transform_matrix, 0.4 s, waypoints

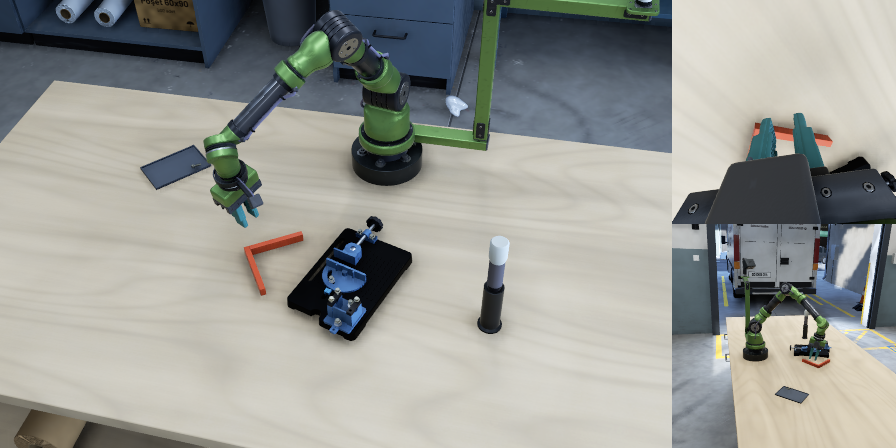R 320 -238 77, -18 5 -98, -87 46 18, 23. Camera 1487 334 1287, -68 -22 -70, -26 97 -5
matrix: -0.464 -0.868 -0.177 0.320 -0.885 0.463 0.051 -0.238 0.038 0.180 -0.983 0.077; gripper: 0.023

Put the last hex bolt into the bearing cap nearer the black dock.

matrix: -0.082 -0.989 -0.123 0.259 -0.996 0.078 0.038 -0.308 -0.028 0.126 -0.992 0.067
